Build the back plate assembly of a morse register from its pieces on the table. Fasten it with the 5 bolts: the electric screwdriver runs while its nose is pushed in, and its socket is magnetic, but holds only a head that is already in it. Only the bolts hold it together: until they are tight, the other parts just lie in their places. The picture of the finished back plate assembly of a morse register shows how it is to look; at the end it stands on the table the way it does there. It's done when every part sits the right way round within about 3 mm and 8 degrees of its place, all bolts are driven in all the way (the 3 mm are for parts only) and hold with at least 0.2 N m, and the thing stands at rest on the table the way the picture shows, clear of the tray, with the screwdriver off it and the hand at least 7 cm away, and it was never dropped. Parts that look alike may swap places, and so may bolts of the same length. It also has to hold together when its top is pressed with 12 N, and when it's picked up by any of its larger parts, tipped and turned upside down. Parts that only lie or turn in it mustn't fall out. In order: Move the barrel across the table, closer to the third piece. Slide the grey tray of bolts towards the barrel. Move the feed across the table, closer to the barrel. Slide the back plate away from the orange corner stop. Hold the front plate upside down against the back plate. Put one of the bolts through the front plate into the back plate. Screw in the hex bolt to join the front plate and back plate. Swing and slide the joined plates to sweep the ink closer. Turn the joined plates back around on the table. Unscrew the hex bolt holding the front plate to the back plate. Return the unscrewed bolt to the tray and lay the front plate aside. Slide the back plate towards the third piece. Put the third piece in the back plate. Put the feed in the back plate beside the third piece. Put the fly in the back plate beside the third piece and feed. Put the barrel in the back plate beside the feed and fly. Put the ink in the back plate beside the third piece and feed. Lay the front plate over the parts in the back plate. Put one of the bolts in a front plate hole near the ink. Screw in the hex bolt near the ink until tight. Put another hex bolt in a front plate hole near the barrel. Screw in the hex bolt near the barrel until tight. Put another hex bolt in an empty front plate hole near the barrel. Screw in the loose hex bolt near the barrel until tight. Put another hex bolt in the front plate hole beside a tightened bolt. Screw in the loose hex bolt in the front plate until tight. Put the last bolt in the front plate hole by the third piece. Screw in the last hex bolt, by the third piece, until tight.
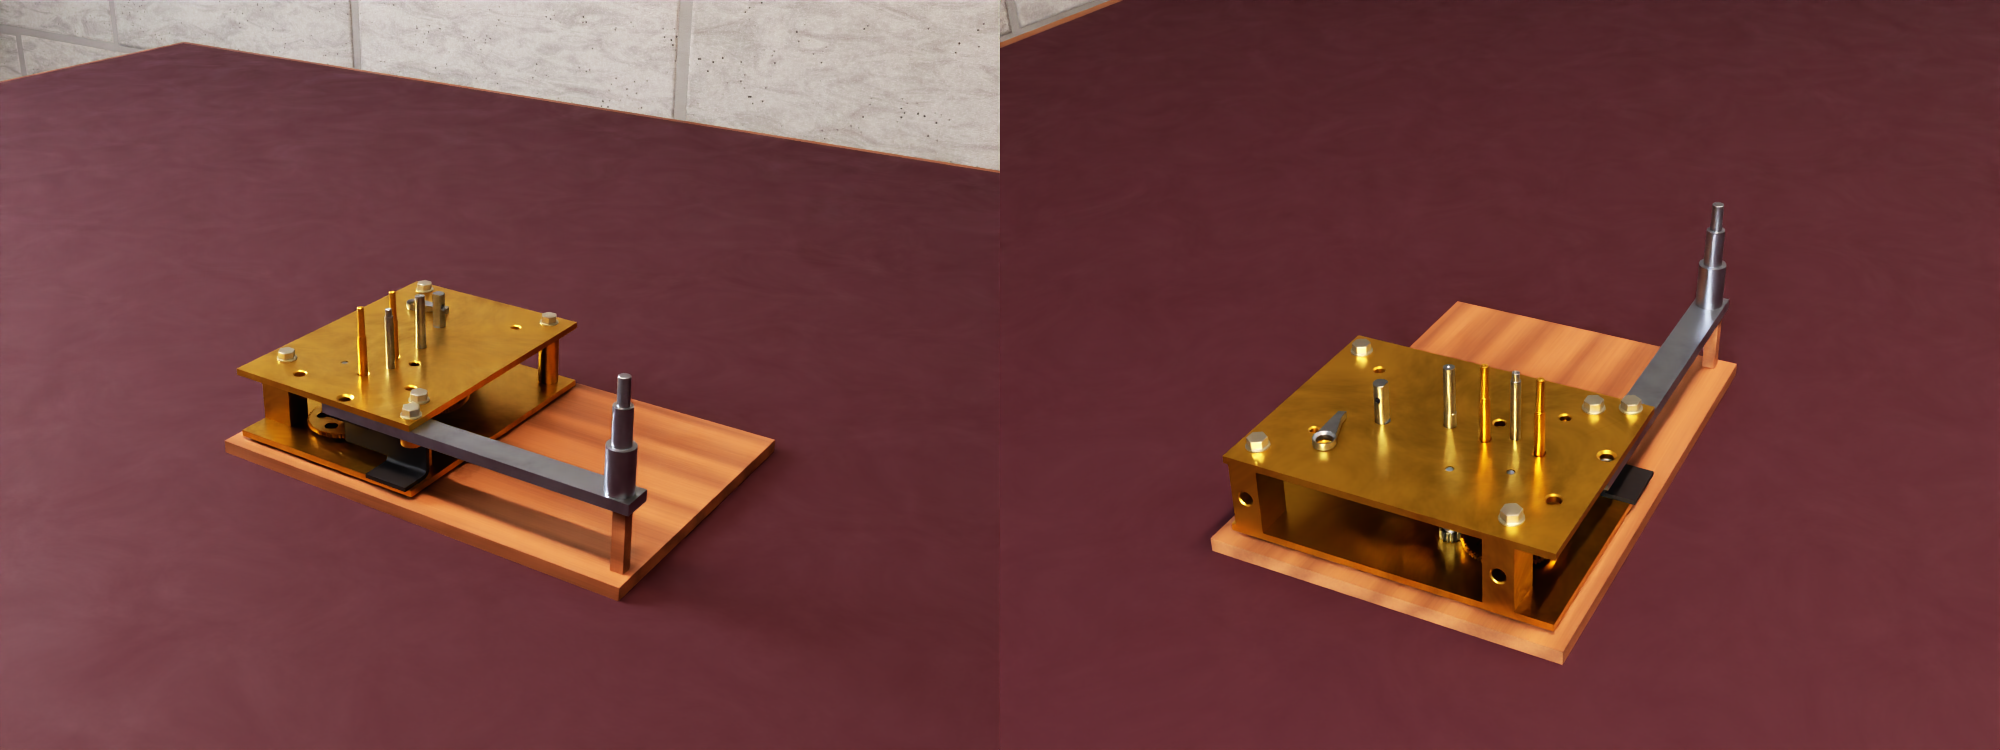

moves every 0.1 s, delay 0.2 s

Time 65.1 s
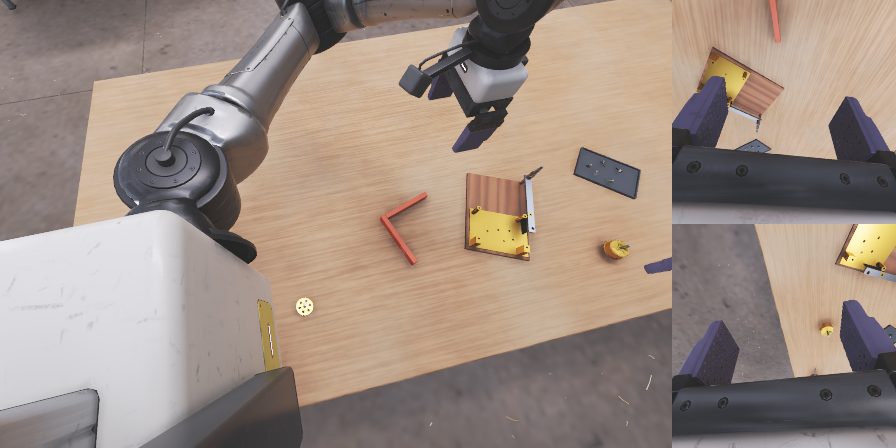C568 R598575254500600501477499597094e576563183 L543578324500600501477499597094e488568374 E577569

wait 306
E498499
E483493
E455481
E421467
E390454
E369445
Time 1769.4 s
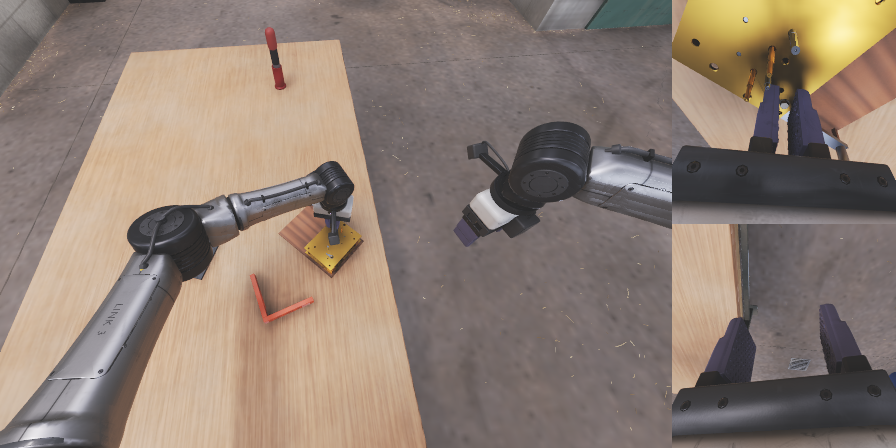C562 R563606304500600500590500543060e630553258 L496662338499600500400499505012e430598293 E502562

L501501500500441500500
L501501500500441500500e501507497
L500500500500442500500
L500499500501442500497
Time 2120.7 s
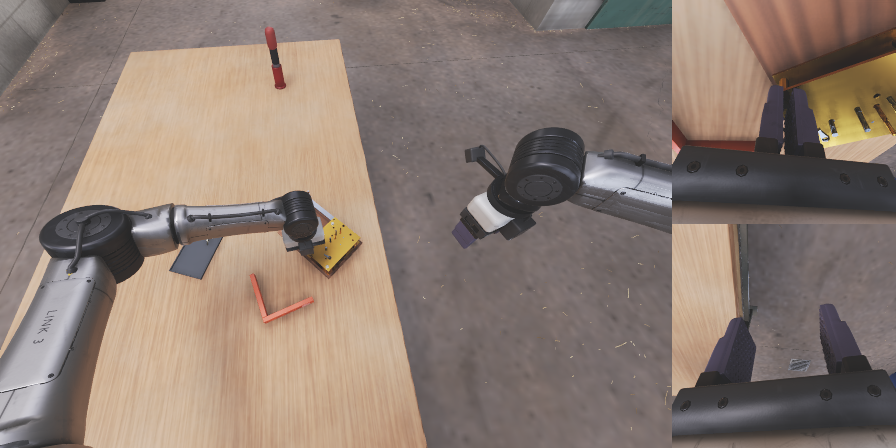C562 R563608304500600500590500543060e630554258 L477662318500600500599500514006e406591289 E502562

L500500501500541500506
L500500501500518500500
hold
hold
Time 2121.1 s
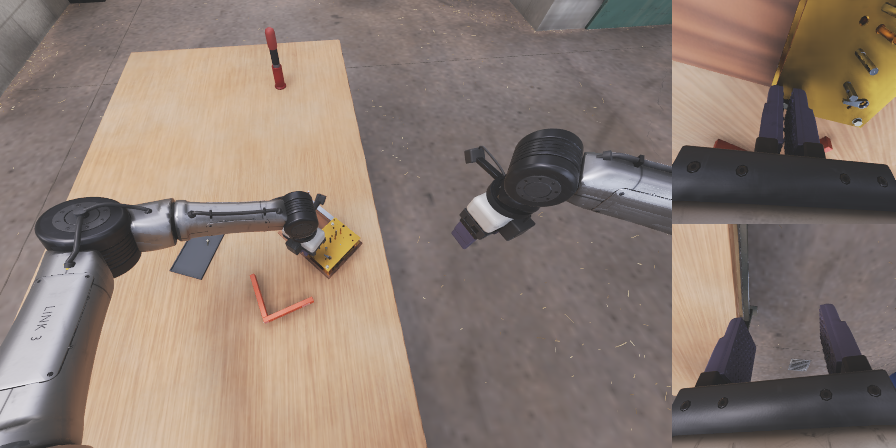C562 R563608304500600500590500543060e630554258 L478662319500600500580500440009e407588291 E502562

hold
hold
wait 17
L500500500500495500500e500497501
L500500500500476500500
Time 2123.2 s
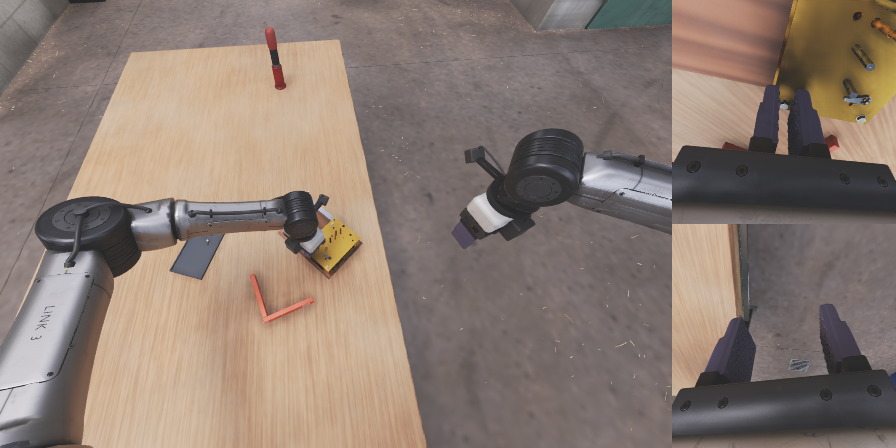C562 R563608304500600500590500543060e630554258 L478662319500600500578500438012e407588291 E502562

L500500500500456500500
L500500499500447499500
L500500499500446500500
L500500500500446500500e499506497
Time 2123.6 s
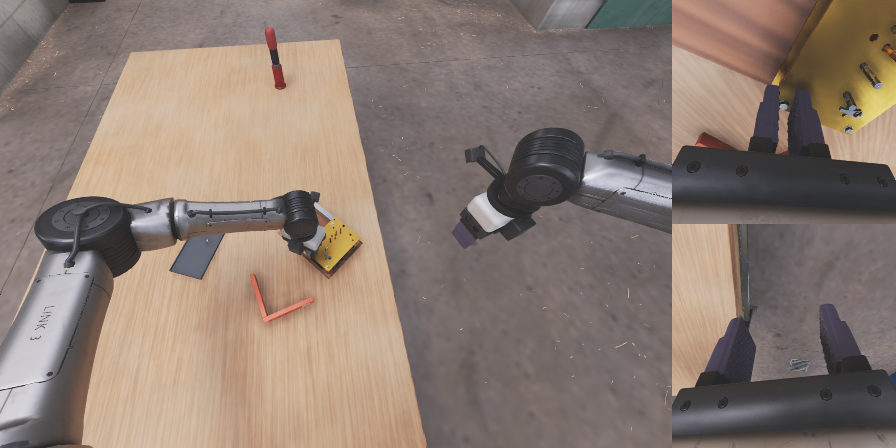C562 R563608304500600500590500543060e630554258 L478662319500600500595500467012e406588290 E502562

L500500501500446500500
L500500500500445500500
L500501499500445500500
L500500499500446500500
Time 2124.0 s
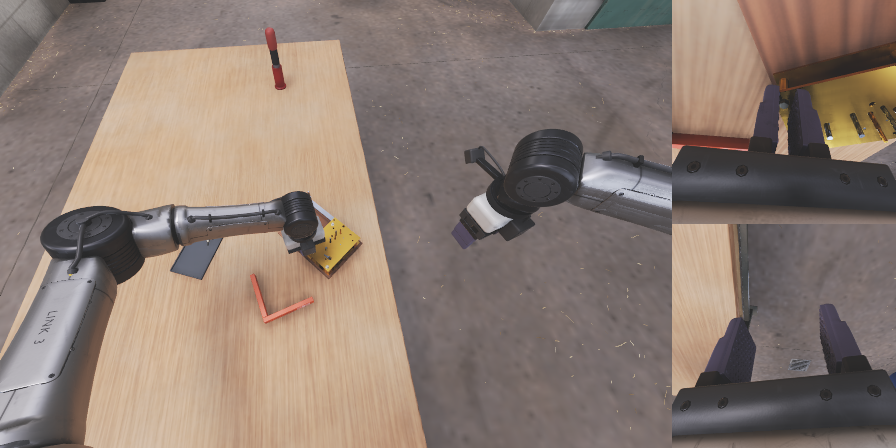C562 R563609304500600500590500543060e630554258 L477663318500600500589500545012e405592289 E502562

L500500500500446500500e500508498
L501500501500446500500
L501499501500446500500
L500500500500446500500
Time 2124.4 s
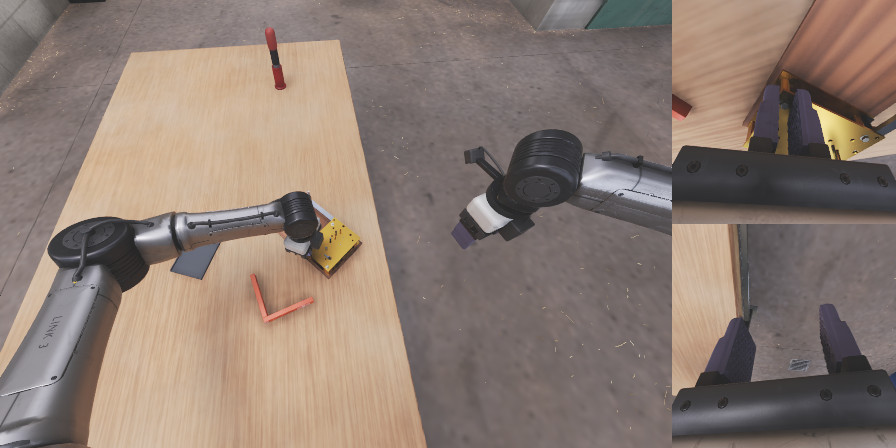C562 R563608304500600500590500543060e630554258 L478663318500600500529500596012e405596287 E502562

L500500500500445500500
L500500500500445500500e500509496
L500500500500446500500
L500501500500446500500
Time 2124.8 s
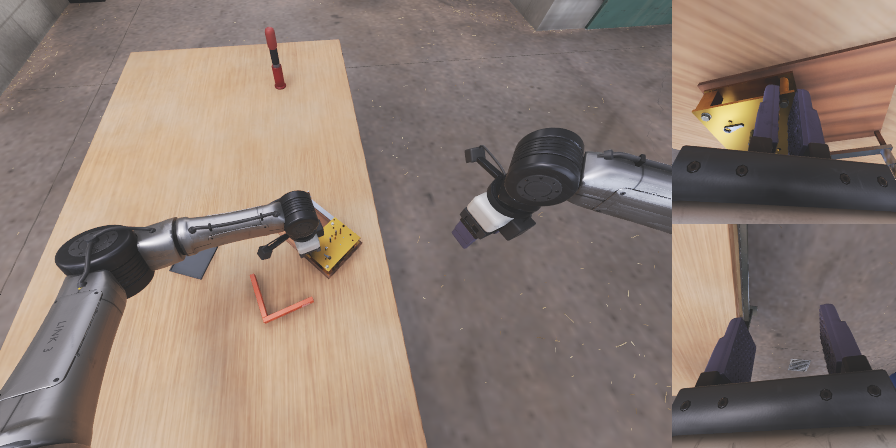C562 R563608304500600500590500543060e630554258 L478662318500600500451500587012e405601285 E502562

L500501500500446500500
L500500500500446500500e501511495
L500500500500446500500
L500499500500445500500
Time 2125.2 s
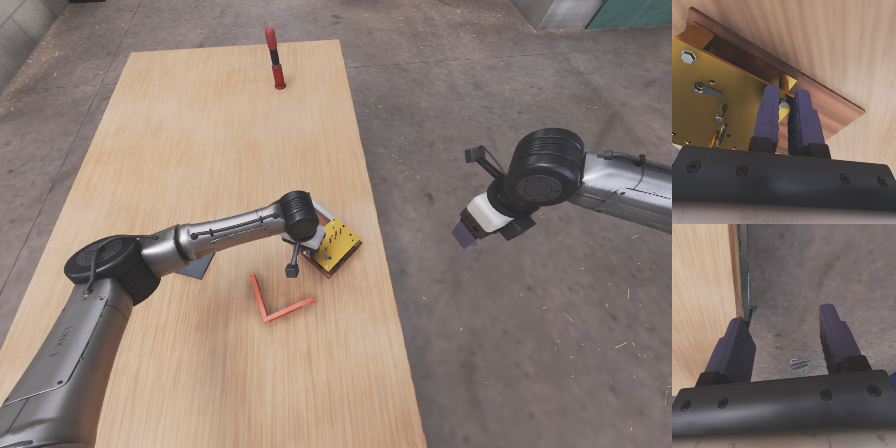C562 R563608304500600500590500543060e630554258 L479662318499600500403499525012e405606283 E502562

L500500499500445500500
L500500500500446500500e503512494
L500501500500446500500
L500501500500446500500
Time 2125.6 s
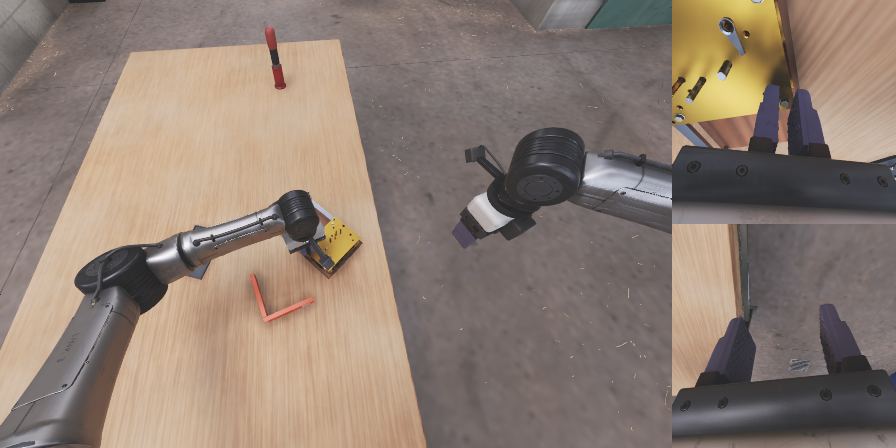C562 R563608304500600500590500543060e630554258 L479662318500600499415499447012e406612280 E502562

L500500500500451500497e504512493
L500500500500470500497
L500500500500490500497
L500500500500499500497
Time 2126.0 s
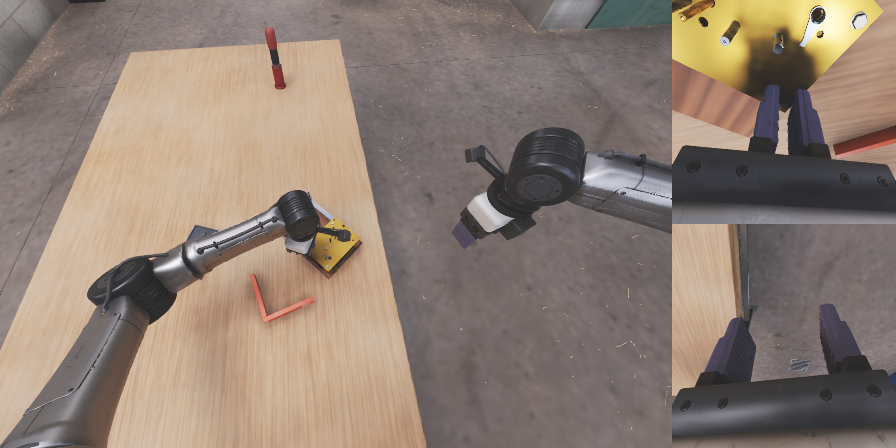C562 R563608304500600500590500543060e630554258 L478662319500600499476499403012e407617277 E502562

L500500500500500500497
hold
L500500501500506500500
L500500501501527500500
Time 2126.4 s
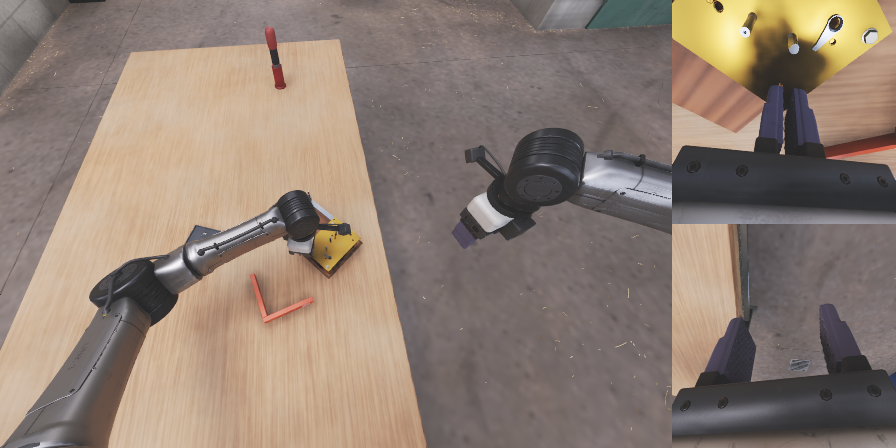C562 R563608304500600500590500543060e630554258 L478662319500600499486499401006e408618277 E502562

L500500501501548500500
L500500501500557500500e496483509
L500500501500559500500
L500500501500559500500
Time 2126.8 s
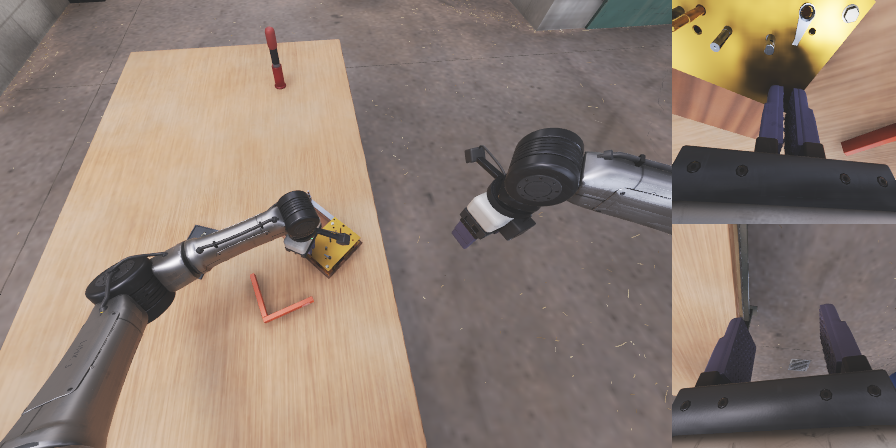C562 R563608304500600500590500543060e630554258 L478662319500600500451500413006e407615278 E502562

L500500500500559500500
L500500500500559500500e498484508
L500500500500559500500
L500499500500559500500
